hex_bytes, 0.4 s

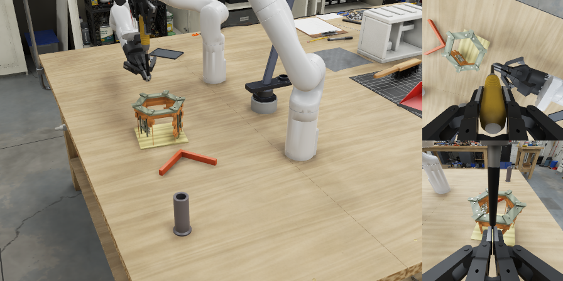R -230 655 1553, 40 42 -81, -90 0 -44, 1. L -221 472 1529, 0 100 1, -67 0 74, 30. Camera 827, 0 51 86, 100 0 0

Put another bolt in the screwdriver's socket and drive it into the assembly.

7FC801803800800800D1C7FE80180E800800800FFD
